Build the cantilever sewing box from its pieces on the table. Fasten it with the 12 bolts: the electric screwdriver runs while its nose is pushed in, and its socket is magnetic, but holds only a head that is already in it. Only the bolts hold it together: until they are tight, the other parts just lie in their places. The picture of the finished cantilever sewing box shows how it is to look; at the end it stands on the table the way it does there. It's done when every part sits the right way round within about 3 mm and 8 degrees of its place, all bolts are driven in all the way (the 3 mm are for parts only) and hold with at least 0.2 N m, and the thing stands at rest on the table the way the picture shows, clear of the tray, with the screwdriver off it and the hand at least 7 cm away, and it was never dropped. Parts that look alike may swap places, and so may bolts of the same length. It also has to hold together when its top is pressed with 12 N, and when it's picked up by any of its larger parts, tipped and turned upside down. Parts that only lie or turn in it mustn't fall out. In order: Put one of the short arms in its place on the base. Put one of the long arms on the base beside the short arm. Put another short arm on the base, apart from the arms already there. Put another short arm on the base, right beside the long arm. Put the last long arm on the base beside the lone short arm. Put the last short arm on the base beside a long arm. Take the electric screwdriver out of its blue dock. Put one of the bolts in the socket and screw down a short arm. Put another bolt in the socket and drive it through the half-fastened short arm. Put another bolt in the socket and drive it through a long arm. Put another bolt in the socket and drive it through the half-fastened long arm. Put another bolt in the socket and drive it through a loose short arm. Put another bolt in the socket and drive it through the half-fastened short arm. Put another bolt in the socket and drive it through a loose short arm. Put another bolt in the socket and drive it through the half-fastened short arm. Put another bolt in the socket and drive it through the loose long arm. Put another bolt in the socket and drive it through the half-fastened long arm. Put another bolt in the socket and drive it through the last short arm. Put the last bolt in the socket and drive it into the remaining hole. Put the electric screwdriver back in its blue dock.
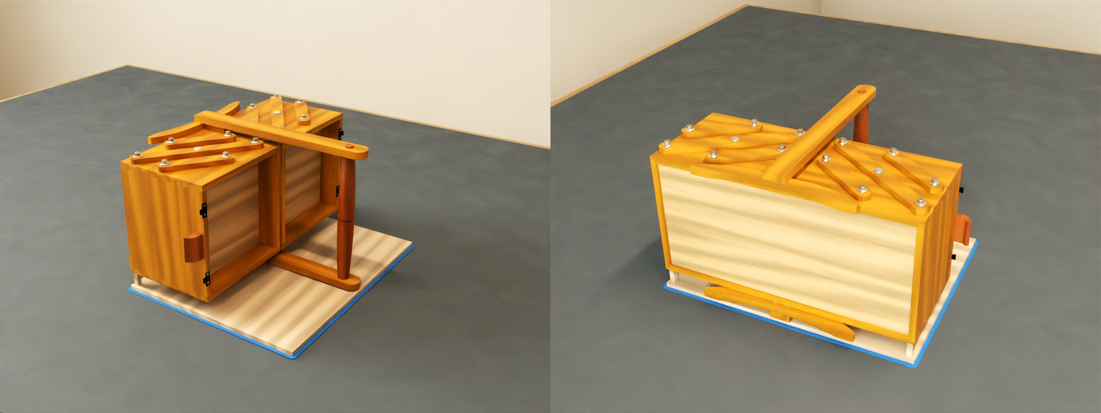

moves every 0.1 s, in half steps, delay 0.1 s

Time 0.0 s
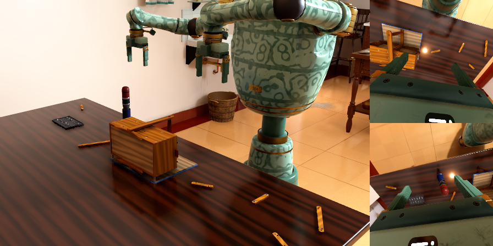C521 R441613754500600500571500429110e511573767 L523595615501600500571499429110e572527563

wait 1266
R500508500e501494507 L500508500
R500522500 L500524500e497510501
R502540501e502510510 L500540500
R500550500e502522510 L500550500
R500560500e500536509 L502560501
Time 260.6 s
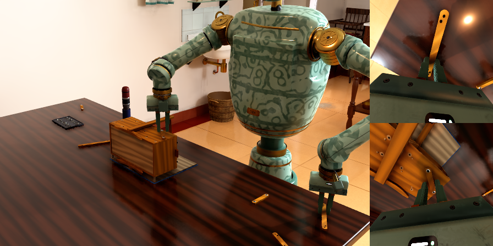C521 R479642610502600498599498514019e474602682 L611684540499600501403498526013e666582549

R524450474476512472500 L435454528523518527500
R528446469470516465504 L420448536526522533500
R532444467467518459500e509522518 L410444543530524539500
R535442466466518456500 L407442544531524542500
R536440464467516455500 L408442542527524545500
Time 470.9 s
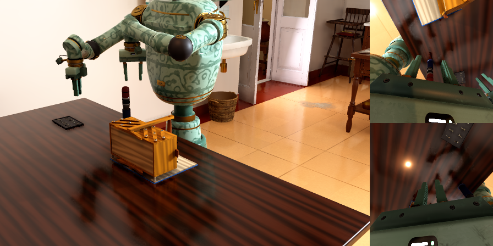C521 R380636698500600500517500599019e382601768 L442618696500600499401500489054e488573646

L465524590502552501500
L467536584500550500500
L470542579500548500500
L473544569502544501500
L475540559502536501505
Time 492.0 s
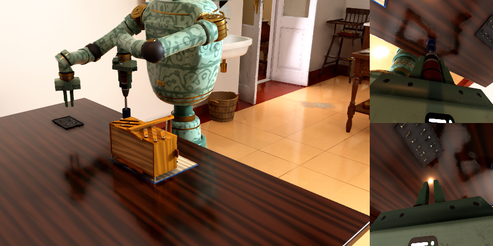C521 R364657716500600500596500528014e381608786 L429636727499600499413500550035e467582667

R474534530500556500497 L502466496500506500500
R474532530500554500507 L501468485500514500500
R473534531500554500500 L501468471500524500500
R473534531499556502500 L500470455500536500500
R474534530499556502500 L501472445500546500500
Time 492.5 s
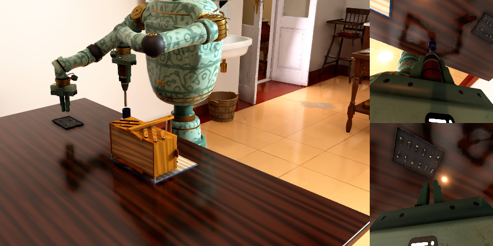C521 R357666724500600500598500478011e381610792 L429628723499600499421500561035e468575665

R474534530500554500500 L502472436500554500500
R478532527500550500500 L502474432500556500500
R481532524502542501500 L501474429500558500500
R486530520500532500500 L502474432500558500500
R492524512500522500500 L500474431500560500500
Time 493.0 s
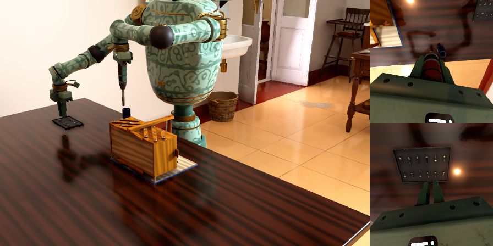C521 R351675731500600500579500438011e383612795 L429622706499600500459500591035e477565654

R496518507499512502500 L500476431498558499500
R499512502499506502500 L501474429498558499500
R499508502 L503472430500560500500
L502472432500560500500
L501474434500556500500
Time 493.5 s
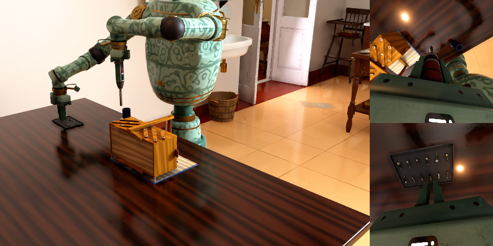C521 R350679732499600500573500432011e384614796 L429615686500600500517500599035e489555646

L500474440500550500500
L500478451500542500500
L502484465499532502500
L502490479499520502500
L501494489498510499500
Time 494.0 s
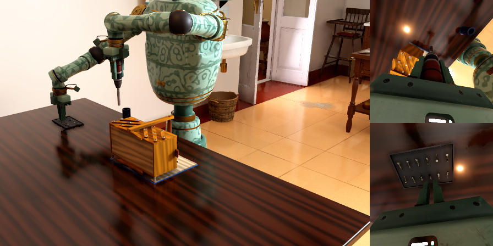C521 R350679732499600500573500432011e384614796 L428611675499600501549500587035e494550644

L501496498
hold
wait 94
R502500501
R502502501
R502504501500498500500
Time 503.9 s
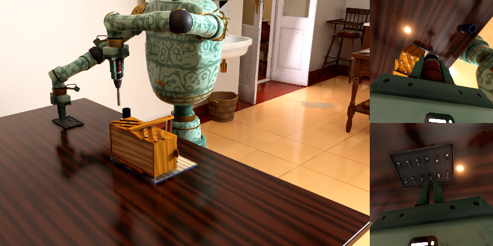C521 R350679732499600500573500432011e384614796 L428611675500600500550500587035e494550644

R501508503
R501512503500498500500
R503514504500496500500
R503516504
R501514503500498500500
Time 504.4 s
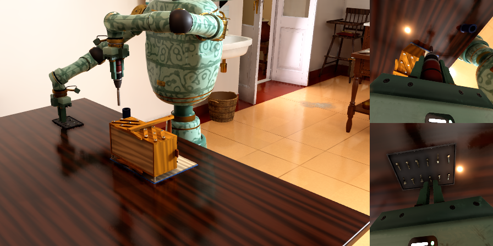C521 R350682733499600500575500433011e384614795 L428611675500600500550500587035e494550644

R502512501
R502508501
R502506501
R500506500
hold
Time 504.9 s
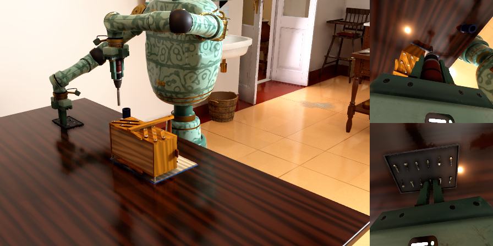C521 R350685733500600500575500434011e385615795 L428611675500600500550500587035e494550644

R502502501
R502502501500500500489
hold
hold
hold
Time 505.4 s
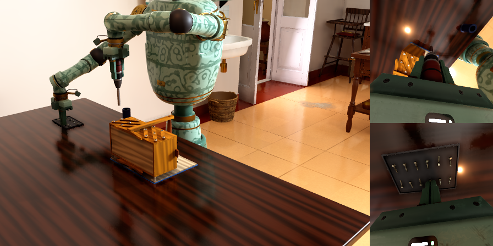C521 R350685733500600500575500434001e385616794 L429611675500600500550500587035e494550644

hold
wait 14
R499500502
R499498502
R499492502
R504486500498502499500
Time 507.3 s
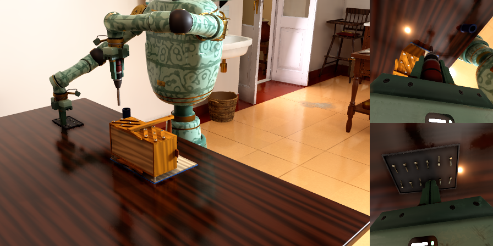C521 R350685733500600500575500434002e385616794 L428611675500600500550500587035e494550644

R512480493495506496500
R524476483494512490500
R536474473490520484500
R552476463487528476500
R565478454484534470500
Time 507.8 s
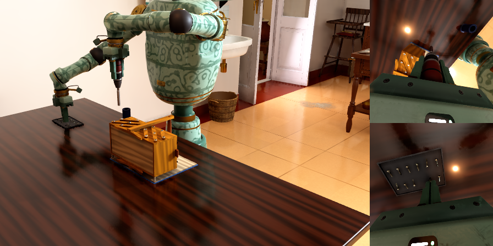C521 R357679728510599492564488424002e385615795 L428611675500600500550500587035e494550644

R572476449484538465500
R572476449485538463500e518518495
R573474447485538462500
R575474448486538460500
R574474449489536459500
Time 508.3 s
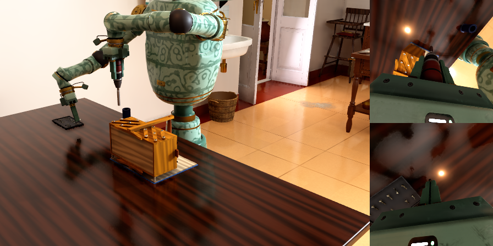C521 R376674714535589472527462412002e389619794 L428611675500600500550500587035e494550644

R575474448493534456500
R573474447493532454500
R572474449495530455500
R572472449496528454500
R574472449497528452500
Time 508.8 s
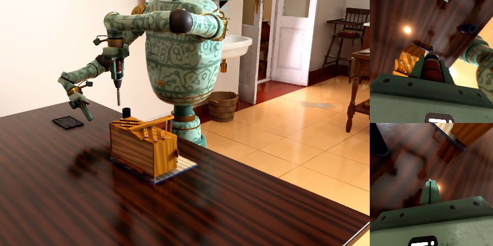C521 R393668702554572456488455412002e393623792 L428611675500600500550500587035e494550644

R573472451500526451500
R571470450501524449500
R569470451501520449500e539524475
R568468449503518448500
R567470450503516448500
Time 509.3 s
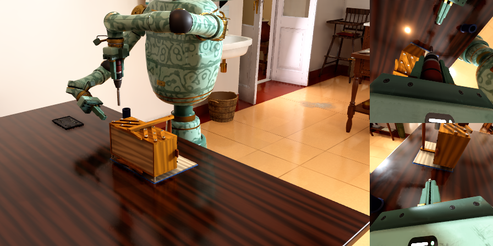C521 R411661689570543443451470418002e401629786 L428611675500600500550500587035e494550644

R566470452505514449500
R558472459504510455500
R545478468502508463500
R533486478502506474500
R520490486502504483500
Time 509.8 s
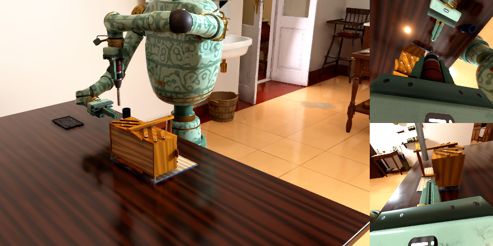C521 R426655678576516437436496423002e410632779 L428611675500600500550500587035e494550644

hold
R503498499
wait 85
R502498501
R502496501
R502492501
